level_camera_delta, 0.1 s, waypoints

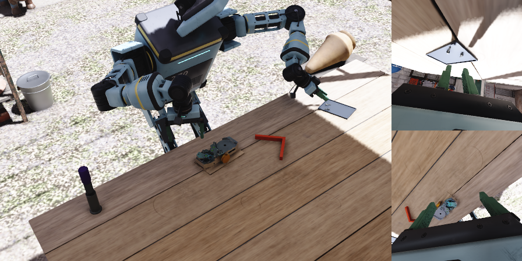R -119 1022 1269, -1 100 1, -100 -1 -7, 104. L 505 1228 1755, 75 67 -3, 2 2 100, 26. Base. Camera 1288, -5 62 78, 100 8 0

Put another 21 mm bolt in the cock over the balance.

R501498500500500499500 L510522506503501497500 B500500500
